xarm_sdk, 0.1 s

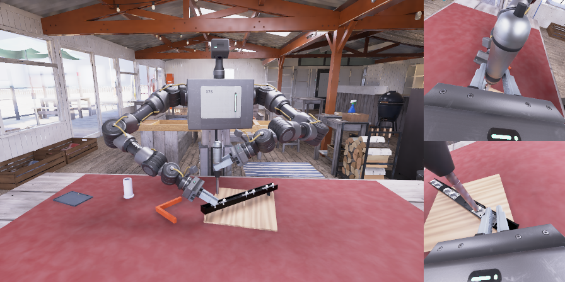R 527 -84 74, 30 83 -47, 94 -34 0, 11. L 500 -70 213, -7 -88 -47, -100 9 -1, 35. Base. Camera 1359 -188 527, -96 11 -24, 11 99 0
right.set_servo_cartesian([527.2, -84.2, 74.0, 179.8, -61.8, 70.1])
right.set_gripper_position(82)
left.set_servo_cartesian([499.6, -70.3, 213.3, -179.1, -61.6, -95.9])
left.set_gripper_position(273)
base.move(0.0, 0.0, 0.0)

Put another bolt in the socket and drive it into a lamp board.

right.set_servo_cartesian([526.4, -85.3, 68.1, 179.9, -60.9, 70.0])
left.set_servo_cartesian([495.1, -73.0, 201.3, -174.2, -60.4, -100.2])
left.set_gripper_position(4)
base.move(0.1, 0.0, 0.0)
